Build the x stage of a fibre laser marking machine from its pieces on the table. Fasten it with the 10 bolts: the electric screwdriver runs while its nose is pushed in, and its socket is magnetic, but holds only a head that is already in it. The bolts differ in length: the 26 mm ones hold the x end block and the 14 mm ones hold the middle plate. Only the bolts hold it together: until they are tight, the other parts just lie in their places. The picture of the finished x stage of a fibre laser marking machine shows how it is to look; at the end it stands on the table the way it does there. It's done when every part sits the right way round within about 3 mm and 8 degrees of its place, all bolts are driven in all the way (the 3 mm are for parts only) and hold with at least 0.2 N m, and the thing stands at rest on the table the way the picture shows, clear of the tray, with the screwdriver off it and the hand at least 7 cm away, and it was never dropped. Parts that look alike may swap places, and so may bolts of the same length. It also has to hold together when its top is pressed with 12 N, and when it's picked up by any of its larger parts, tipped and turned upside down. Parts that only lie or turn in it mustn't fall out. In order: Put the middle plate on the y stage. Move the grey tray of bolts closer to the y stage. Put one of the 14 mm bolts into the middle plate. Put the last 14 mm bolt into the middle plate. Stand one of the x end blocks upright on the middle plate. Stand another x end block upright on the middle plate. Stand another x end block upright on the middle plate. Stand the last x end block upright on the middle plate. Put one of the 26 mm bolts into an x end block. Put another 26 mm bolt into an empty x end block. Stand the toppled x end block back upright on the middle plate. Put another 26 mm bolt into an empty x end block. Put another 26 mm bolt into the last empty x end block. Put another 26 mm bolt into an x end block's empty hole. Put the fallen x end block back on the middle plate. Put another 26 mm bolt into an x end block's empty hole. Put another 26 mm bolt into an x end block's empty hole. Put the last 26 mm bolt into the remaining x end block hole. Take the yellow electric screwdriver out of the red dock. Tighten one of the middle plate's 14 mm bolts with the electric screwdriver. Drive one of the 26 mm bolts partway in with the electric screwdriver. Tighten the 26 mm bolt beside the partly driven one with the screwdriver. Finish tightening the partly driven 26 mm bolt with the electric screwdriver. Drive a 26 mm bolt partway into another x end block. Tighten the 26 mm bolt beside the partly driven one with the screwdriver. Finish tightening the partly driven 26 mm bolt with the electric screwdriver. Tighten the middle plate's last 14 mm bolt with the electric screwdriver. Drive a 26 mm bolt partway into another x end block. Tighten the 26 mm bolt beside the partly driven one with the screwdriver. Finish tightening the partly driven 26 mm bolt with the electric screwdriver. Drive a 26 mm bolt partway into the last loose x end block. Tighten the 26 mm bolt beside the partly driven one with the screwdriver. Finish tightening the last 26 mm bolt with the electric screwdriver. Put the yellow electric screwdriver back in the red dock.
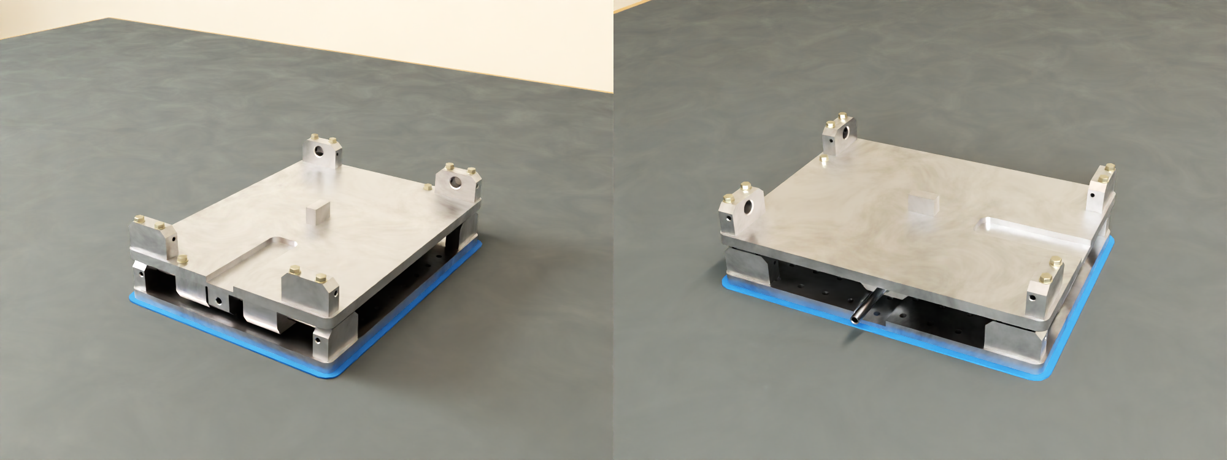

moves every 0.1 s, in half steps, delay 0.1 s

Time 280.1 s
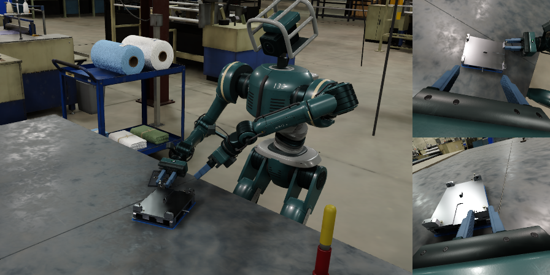C520 R461691636466533412407499536031e503670755 L500653588438574527540500592090e602581569

hold
hold
hold
hold
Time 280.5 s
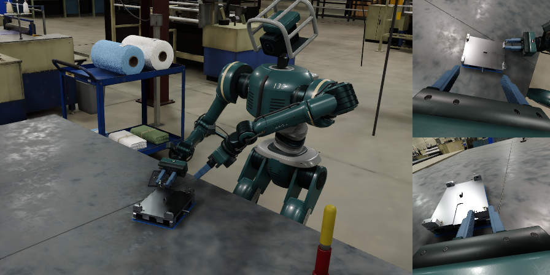C520 R461691636466533412407499536031e503670755 L500653588438574527540500592090e602581569

hold
hold
hold
hold
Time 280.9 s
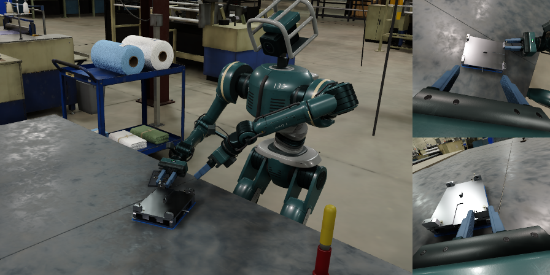C520 R461691636466533412407499536031e503670755 L500653588438574527540500592090e602581569

hold
hold
hold
hold
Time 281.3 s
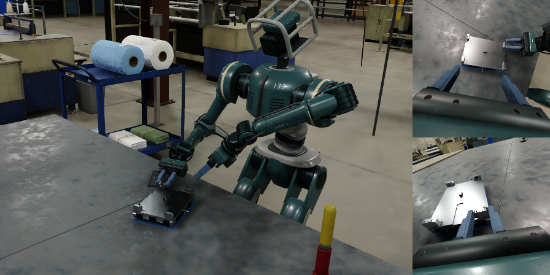C520 R461691636466533412407499536031e503670755 L500653588438574527540500592090e602581569

hold
hold
hold
hold
